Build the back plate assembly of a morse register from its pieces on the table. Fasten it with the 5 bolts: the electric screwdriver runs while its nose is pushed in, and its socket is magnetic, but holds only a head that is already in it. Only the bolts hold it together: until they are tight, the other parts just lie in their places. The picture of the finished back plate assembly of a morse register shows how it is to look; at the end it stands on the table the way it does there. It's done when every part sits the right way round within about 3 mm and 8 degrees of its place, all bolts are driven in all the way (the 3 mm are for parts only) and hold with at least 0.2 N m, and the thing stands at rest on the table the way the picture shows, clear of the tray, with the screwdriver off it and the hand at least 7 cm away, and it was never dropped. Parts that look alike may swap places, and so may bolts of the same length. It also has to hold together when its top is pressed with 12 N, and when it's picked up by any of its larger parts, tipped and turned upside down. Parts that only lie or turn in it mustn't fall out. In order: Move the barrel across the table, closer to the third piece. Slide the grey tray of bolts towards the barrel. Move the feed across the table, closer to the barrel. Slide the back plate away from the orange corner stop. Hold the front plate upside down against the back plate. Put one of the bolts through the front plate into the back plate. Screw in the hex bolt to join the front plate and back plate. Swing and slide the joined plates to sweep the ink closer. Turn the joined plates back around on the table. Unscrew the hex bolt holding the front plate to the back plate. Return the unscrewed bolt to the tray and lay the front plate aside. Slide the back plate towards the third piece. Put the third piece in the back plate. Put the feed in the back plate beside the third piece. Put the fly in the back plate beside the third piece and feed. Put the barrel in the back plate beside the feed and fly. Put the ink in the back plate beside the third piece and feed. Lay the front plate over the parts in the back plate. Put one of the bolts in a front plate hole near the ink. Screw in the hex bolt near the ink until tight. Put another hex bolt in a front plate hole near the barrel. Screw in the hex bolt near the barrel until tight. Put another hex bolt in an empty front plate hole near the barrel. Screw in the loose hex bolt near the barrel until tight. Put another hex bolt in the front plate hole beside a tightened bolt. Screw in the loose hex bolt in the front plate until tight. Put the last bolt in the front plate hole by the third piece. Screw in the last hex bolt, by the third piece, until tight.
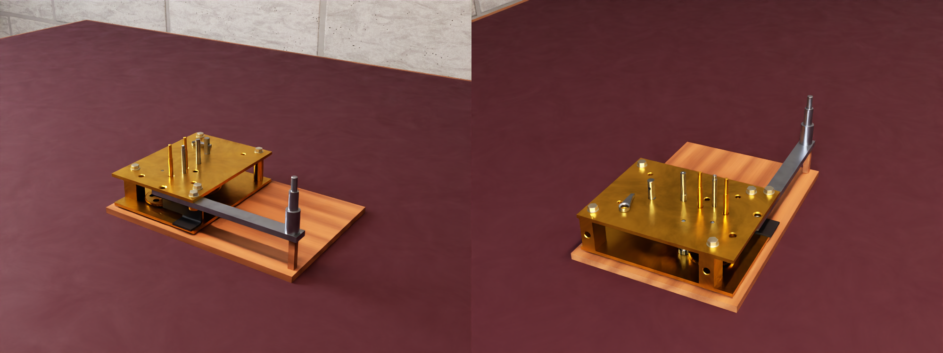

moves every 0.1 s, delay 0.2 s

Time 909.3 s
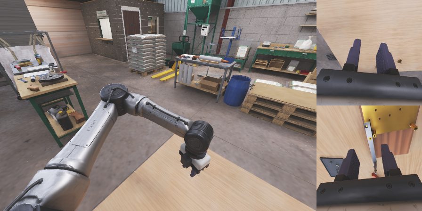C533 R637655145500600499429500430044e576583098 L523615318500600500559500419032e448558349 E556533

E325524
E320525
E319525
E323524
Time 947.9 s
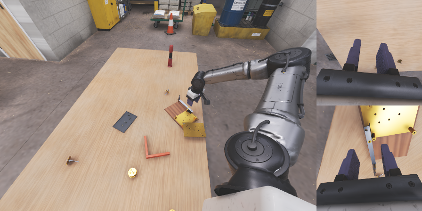C550 R553649382499600500418499442044e608558342 L405608205500600500541500591032e416551125 E436550

R506500499 B462488501
B472491500
hold
R493500501500500501500 B499500496
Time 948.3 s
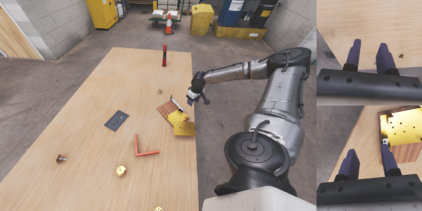C550 R554648382500600500418500442044e606557343 L406608205501600500541499591032e414551125 E436550

B502501488
B501500479
B500500471
R502499501 B500500463
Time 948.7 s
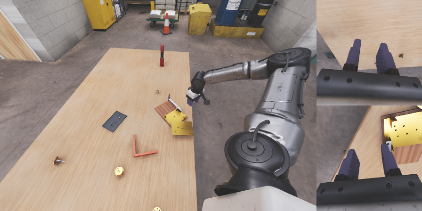C550 R553649382499600500418499442044e608558343 L405608205500600500541500591032e417551124 E436550

B500500456
B500500449
B500500443
B500500437
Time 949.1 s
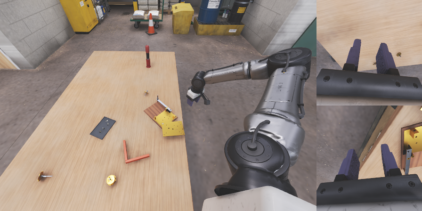C550 R553649382499600500418499442044e606557344 L405608205500600500541500591032e418551123 E436550

B500500432
B500500427
B500500423
B500500420
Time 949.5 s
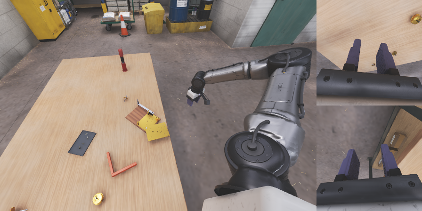C550 R553649382499600500418499442044e605557344 L406608205500600500541500591032e418551122 E436550

B500500418
B500500416
B500500415
B500500416
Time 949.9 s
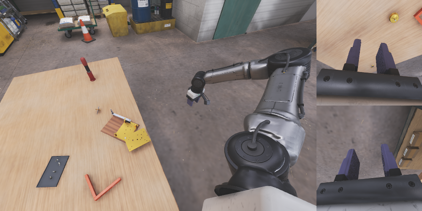C550 R553649382499600500418499442044e604557345 L406608205500600500541500591032e419551122 E436550

B500500417
B500500419
B500500421
B500500425
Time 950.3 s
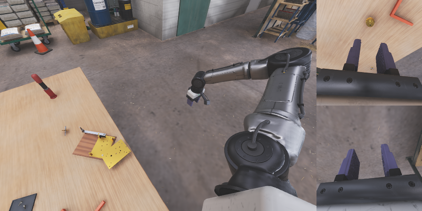C550 R553649382499600500418499442044e604557345 L406608205500600500541500591032e419551122 E436550

B500500429
B500500435
B500500440
B500500446
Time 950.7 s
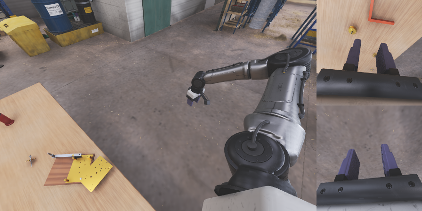C550 R553649382499600500418499442044e605557344 L406608205500600500541500591032e418551122 E436550

B500500453
B500500461
B500500468
B500500475
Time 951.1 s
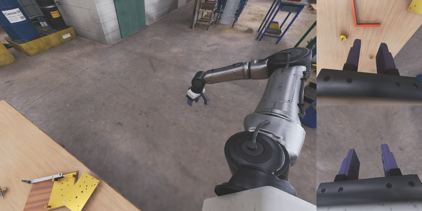C550 R553649382499600500418499442044e607557343 L406608205500600500541500591032e417551123 E436550

B500500484
B500500492
hold
hold
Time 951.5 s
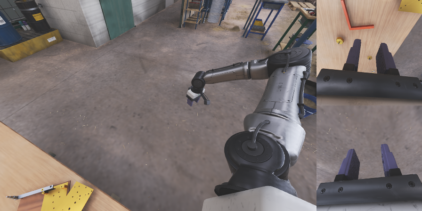C550 R553649382499600500418499442044e608557342 L406608205500600500541500591032e416551125 E436550

hold
hold
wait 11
E511502
E535505
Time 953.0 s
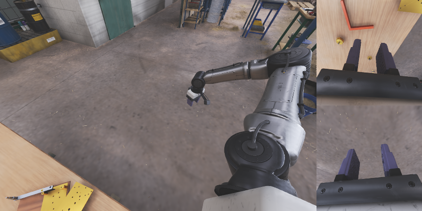C550 R553649382499600500418499442044e608557342 L406608205500600500541500591032e416551125 E436550

E567509
E600513
E627517
E645520
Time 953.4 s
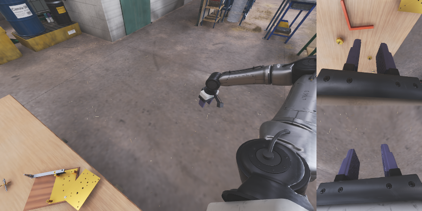C551 R578648371499600500410499457044e626557323 L403607221500600500555500583032e400550141 E446551

E652521
E648521
E633518
E608515
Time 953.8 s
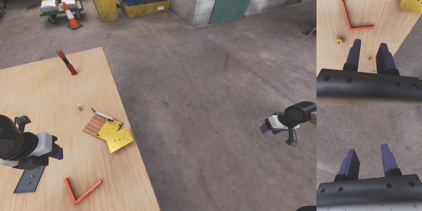C556 R644647301499600500401499516044e656555234 L415606279500600500593500537032e366549215 E481556

E574510
hold
hold
hold
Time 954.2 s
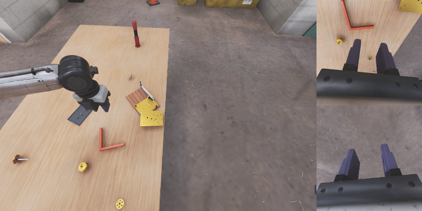C559 R660645233499600501418499557044e642554167 L444605311500600500600500493032e372548274 E506560

hold
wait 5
R500500501
R501501505501498499500
R503503514504495497500
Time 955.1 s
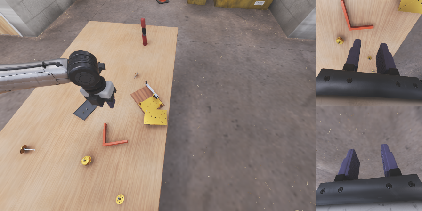C560 R660645227500600501420499560044e639554162 L447605313500600500599500489032e374547279 E508560

R505506524507490495500
R506507536509486493500
R505508547511482491500
R501508558515478489500
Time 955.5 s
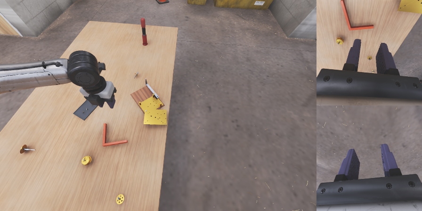C560 R661647232503600506416499554044e640556164 L447605313500600500599500489032e374547279 E508560

R496508568518473487500
R489506577520469486500
R479503586523466486500
R467498592526464485500
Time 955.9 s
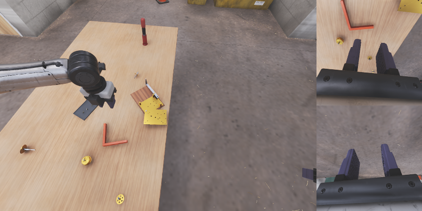C560 R662650256513595529403506524044e644562175 L447605313500600500599500489032e374547279 E508560

R454492593529463485500
R441486591531462486500
R429480586532461487500
R418476577532460488500
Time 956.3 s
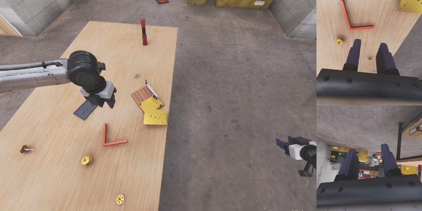C560 R649650294506574567406526479044e646573193 L447605313500600500599500489032e374547279 E508560

R409473565533460488500
R404472551533460489500
R400475535532460491500e478529548
R400477522531461492500
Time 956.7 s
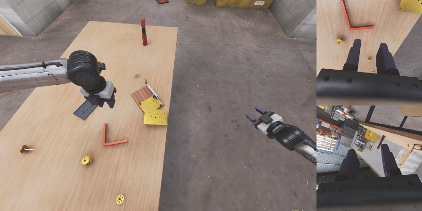C560 R615640327470538587436559451044e642586215 L447605313500600500599500489032e374547279 E508560

R404482509529463492500
R411484499527464493500e472521540
R421489491525467494500
R431494486522470495500e472517531
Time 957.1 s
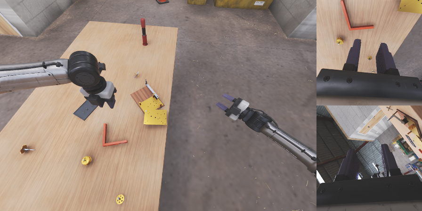C560 R573631337427509567472587459044e631596234 L447605313500600500599500489032e374548279 E508560

R441495484519473496500
R450498484516476496500e476510524
R460500485513480496500
R470501487510485497500e483507514
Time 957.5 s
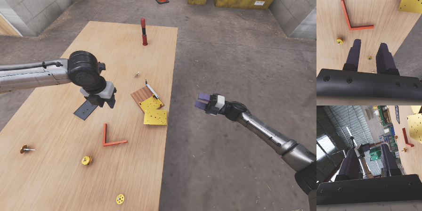C560 R543627332404499529493598483044e620603248 L447605313500600500599500489032e374547279 E508560

R480500490507489498500
R487501494504493499500
R494500497502496500500
hold
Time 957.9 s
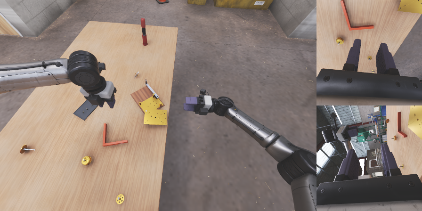C560 R529627327400500506500600498044e612606254 L447605313500600500599500489032e374547279 E508560

hold
hold
hold
hold
hold
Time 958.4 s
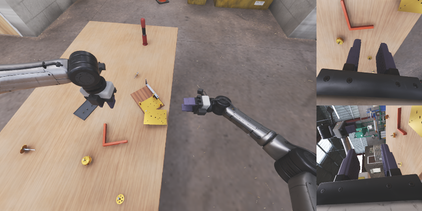C560 R528627326400500502500600500044e611606255 L447605313500600500599500489032e374547279 E508560

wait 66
R500502500500500500478
R497508500
R494515500
R489523500
R486529501500501500500
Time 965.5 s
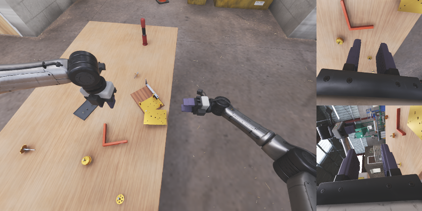C560 R527630326400500502500600500043e610607256 L447605313500600500599500489032e374547279 E508560

R485531501
R485531501
R486531501
R487529501
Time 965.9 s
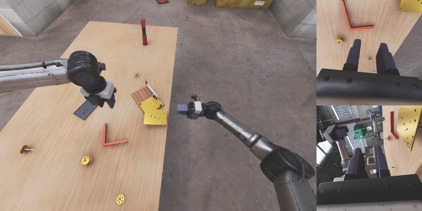C560 R521642326400500503500600500022e604613257 L447605313500600500599500489032e374547279 E508560

R490522500500501499500
R494514500
R498507500
hold
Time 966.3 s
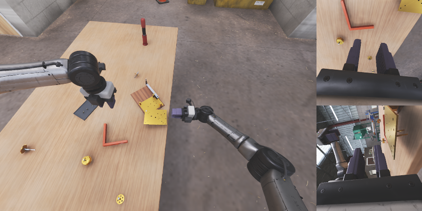C560 R516652327400501503501600500022e596620258 L446605313500600500599500489032e374547279 E508560

hold
hold
R500500500
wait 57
R500500500500500500494
R499505500
R497512500
R495517499500499500504
R494519499
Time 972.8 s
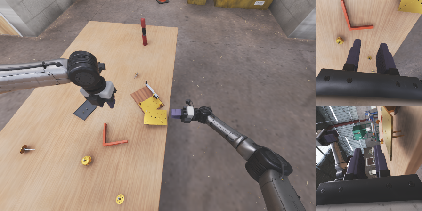C560 R516654327400501504501600500022e595621258 L447605313500600500599500489032e374547279 E508560

R495519500
R496517500
R495511500
R493505500501500500500
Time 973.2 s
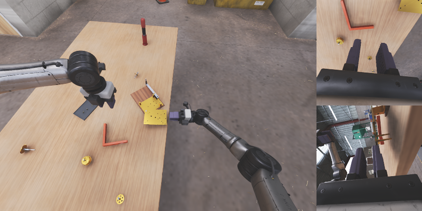C560 R514662327400501503501600500016e589624258 L447605313500600500599500489032e374547279 E508560

R491502500
R490500500
R489500500
R490500501
